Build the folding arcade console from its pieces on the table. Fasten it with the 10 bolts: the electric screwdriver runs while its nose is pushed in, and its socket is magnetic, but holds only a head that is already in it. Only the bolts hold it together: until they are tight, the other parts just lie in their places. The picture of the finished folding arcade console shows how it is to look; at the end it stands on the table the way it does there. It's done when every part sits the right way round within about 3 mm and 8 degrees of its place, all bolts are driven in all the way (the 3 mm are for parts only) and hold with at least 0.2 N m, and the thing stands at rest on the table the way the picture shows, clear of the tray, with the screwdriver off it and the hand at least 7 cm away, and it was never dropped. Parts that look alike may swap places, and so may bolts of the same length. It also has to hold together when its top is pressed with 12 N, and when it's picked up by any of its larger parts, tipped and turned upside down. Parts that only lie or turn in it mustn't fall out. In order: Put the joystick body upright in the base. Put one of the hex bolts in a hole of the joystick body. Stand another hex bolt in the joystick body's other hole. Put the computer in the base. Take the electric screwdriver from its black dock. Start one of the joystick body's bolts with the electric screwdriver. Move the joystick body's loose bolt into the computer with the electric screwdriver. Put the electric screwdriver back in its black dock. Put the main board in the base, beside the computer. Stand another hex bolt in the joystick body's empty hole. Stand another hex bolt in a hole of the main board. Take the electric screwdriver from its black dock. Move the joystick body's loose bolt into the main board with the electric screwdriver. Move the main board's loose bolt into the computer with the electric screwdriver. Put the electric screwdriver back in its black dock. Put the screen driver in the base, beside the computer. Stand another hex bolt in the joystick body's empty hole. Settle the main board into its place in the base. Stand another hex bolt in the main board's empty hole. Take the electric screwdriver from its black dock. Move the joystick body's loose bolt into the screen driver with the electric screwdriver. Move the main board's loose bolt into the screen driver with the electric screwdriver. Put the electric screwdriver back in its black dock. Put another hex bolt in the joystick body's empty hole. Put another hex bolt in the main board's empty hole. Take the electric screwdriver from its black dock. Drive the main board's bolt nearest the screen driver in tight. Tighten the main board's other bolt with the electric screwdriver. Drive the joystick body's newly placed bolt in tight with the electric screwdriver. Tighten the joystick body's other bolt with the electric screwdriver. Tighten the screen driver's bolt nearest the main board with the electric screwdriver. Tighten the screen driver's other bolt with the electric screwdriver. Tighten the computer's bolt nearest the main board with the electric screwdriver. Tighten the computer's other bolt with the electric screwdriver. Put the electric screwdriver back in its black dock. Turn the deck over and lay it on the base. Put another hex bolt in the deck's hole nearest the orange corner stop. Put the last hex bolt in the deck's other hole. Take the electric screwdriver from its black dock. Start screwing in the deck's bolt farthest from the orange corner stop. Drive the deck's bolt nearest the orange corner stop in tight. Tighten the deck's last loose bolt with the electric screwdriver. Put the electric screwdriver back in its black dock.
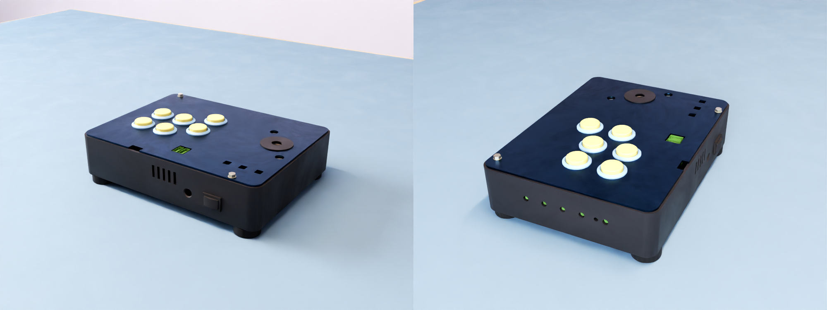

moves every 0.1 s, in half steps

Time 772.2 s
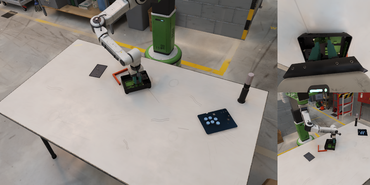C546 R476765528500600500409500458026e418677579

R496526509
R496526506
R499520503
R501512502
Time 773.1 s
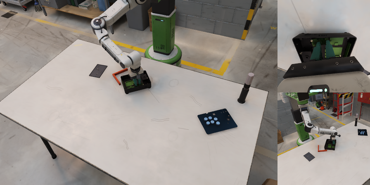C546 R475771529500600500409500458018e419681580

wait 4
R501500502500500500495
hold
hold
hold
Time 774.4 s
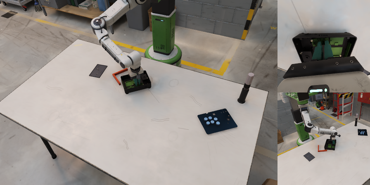C546 R475771529500600500409500458011e419681580

hold
hold
hold
hold
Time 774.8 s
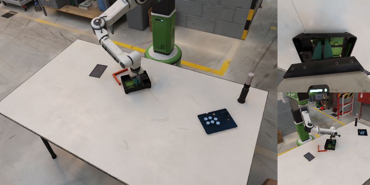C546 R475771529500600500409500458011e419681580

hold
hold
R500498500
R500498500500504500500
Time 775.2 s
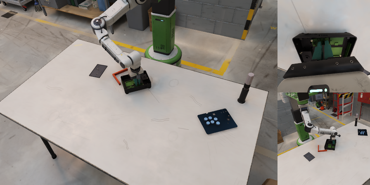C546 R475771529500600500409500458011e419681580

R503498501500506500500
R501500502500506500500
R501500502500506500500
R501500502500508500500
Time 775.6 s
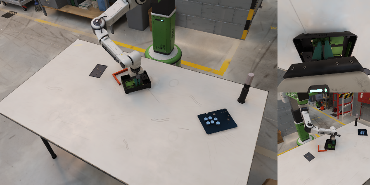C546 R476771530500600500408500462011e419681580

R501498502500508500500
R501498502499508498500
R501498502499508498500
R501500502500508500500
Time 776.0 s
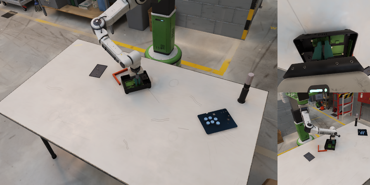C546 R476771530500600500405500467011e418681581

R501500502500508500500
R501500502500506500500
R501500502500506500500
hold
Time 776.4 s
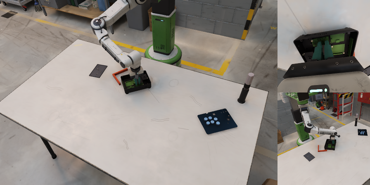C546 R476771531500600500404500472011e418681581

R501502502500504500500
hold
hold
hold
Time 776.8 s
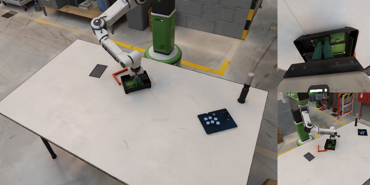C546 R476771531500600500404500474011e418682581

hold
hold
hold
hold
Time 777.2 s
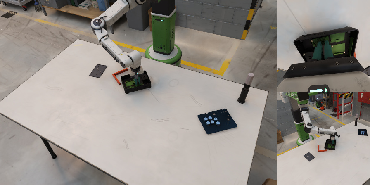C546 R476771531500600500404500474011e418682581

hold
hold
hold
hold
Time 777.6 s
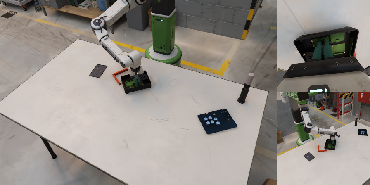C546 R476771531500600500404500474011e418682581

hold
hold
hold
hold
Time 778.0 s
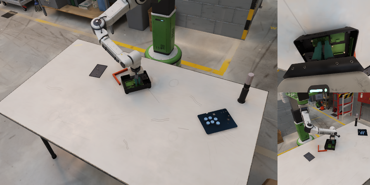C546 R476771531500600500404500474011e418682581

hold
hold
hold
hold
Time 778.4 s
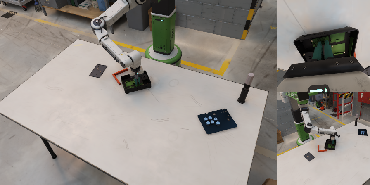C546 R476771531500600500404500474011e418682581

hold
hold
hold
hold
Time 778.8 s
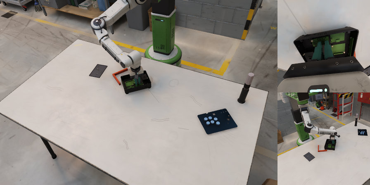C546 R476771531500600500404500474011e418682581

hold
hold
hold
hold
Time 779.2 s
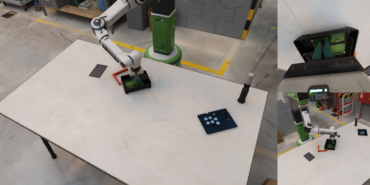C546 R476771531500600500404500474011e418682581

hold
hold
hold
hold
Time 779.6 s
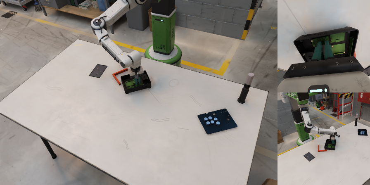C546 R476771531500600500404500474011e418682581

hold
hold
hold
hold
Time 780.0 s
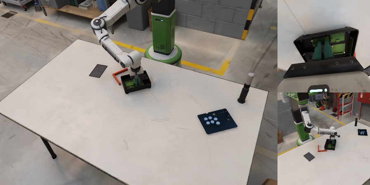C546 R476771531500600500404500474011e418682581

hold
hold
hold
hold
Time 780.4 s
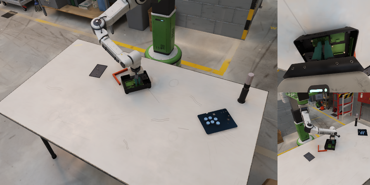C546 R476771531500600500404500474011e418682581

hold
hold
hold
hold
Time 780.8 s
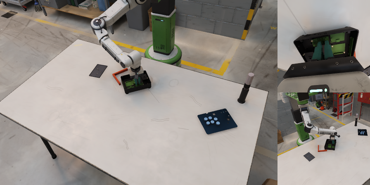C546 R476771531500600500404500474011e418682581

hold
hold
hold
hold
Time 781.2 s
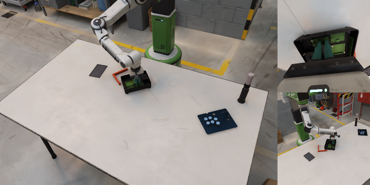C546 R476771531500600500404500474011e418682581

hold
hold
R502500499500500500506
hold
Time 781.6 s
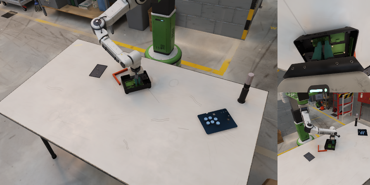C546 R476771531500600500404500474011e418682581

hold
hold
hold
hold
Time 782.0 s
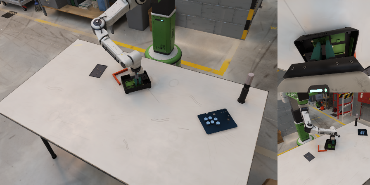C546 R476771531500600500404500474017e418682581

hold
hold
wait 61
R499494503
R499478503
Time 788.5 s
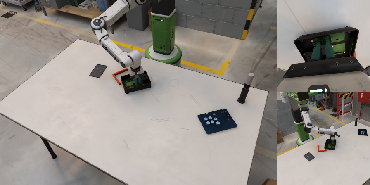C546 R476770531500600500404500474017e418681581

R494464510502508504500
R483456529503520510500
R472460550503534514505e477474521
R461472569503546519500
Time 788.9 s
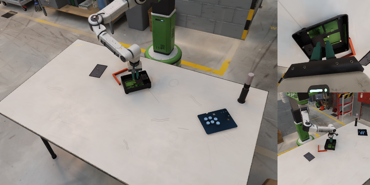C546 R471762539492600503401493492017e415676583

R454486582503552523500
R447492585500556527500
R441494582499558530500
R434498574497556530500
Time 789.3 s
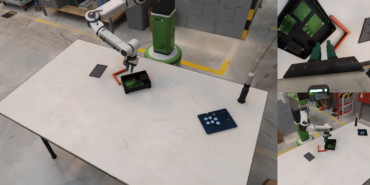C546 R460760556475597509409474532022e409672590

R430504565493556530500
R423508557489556532500
R418512551488554533500
R412514543485552532500
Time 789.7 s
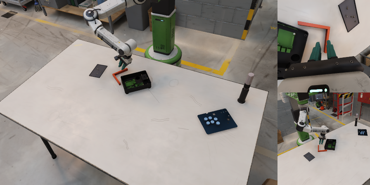C546 R443763568458590514437460567022e405672597

R408516540483552533500
R410516539481552534500
R412516538480550535500
R412516538476546537500e488522542
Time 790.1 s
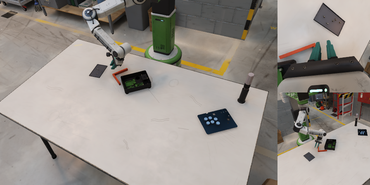C546 R423766576443580521478461589022e401675605

R412518538474544538500
R413518537472544539500
R415516536472540537500
R420516536471536535500
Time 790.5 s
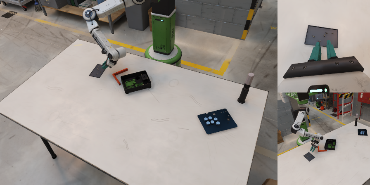C546 R405770584430567525516480597022e399680615

R427518533472530532500
R442518527478524527500
R461520520483516520500
R480520510490508512500
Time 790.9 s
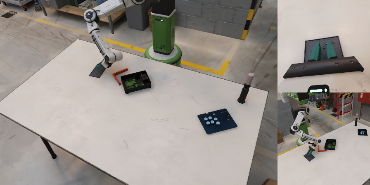C546 R394774589423558527533499594022e399684621

R493518504
hold
R500502500500500500500
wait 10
R500500500500500500492
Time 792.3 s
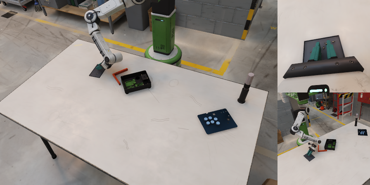C546 R393776589423558528534500594022e399686621

R497502499500496500500
R496506500500494500500
R495508498500492500492
R496510497500494500500
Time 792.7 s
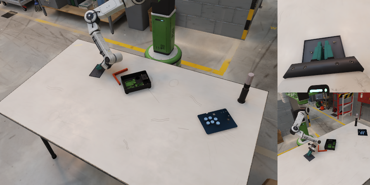C546 R392778589422557524530500596011e399686621

R497510499500496500500
R498510501
R498508501
hold
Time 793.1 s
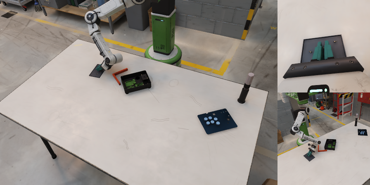C546 R392780589422557523528500596011e400687621

R502502499
R502502499500500500496
hold
R500502500500500500496
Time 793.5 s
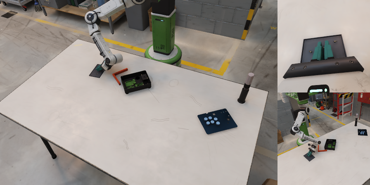C546 R392780589421557523528500596011e400687620

hold
R500502500499500498497
hold
hold
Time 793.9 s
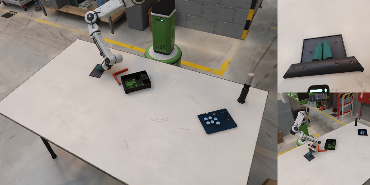C546 R392780589422558523529500596006e400687621

hold
R501502502500500500497
hold
hold
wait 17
